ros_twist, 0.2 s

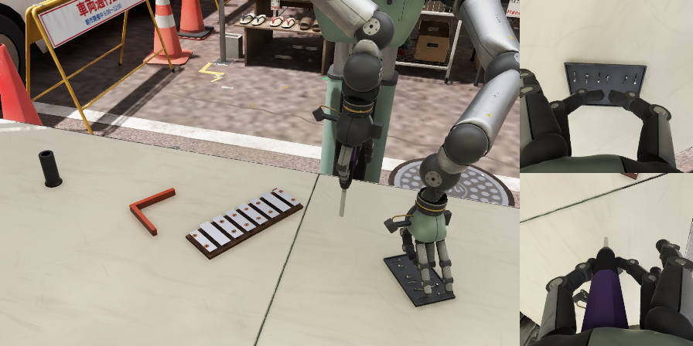R 582 44 217, -1 -2 -100, -98 19 0, 22, tips 0 -21 144, 23 77 145, 0 18 145, -23 78 145. L 649 216 53, 5 -4 -100, -87 -49 -3, 5, tips 0 12 128, 23 -101 131, 0 -10 130, -23 -102 129. Base. Camera 1496 111 808, -80 -24 -56, -29 96 1

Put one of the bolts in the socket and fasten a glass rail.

right_twist: {linear: {x: 0.000, y: 0.000, z: 0.000}, angular: {x: 0.00, y: 0.00, z: 0.00}}
right_gripper: {position: 0.007}
right_thumb: {thumb_x: 0.000, thumb_y: 0.000, thumb_z: 0.000}
right_index: {index_x: 0.000, index_y: 0.000, index_z: 0.000}
right_middle: {middle_x: 0.000, middle_y: 0.000, middle_z: 0.000}
right_ring: {ring_x: 0.000, ring_y: 0.000, ring_z: 0.000}
left_twist: {linear: {x: -0.002, y: 0.006, z: -0.047}, angular: {x: 0.02, y: -0.13, z: -0.77}}
left_gripper: {position: 0.005}
left_thumb: {thumb_x: 0.000, thumb_y: 0.000, thumb_z: 0.000}
left_index: {index_x: 0.000, index_y: 0.000, index_z: 0.000}
left_middle: {middle_x: 0.000, middle_y: 0.000, middle_z: 0.000}
left_ring: {ring_x: 0.000, ring_y: 0.000, ring_z: 0.000}
cmd_vel: {linear: {x: 0.000, y: 0.000}, angular: {z: 0.00}}
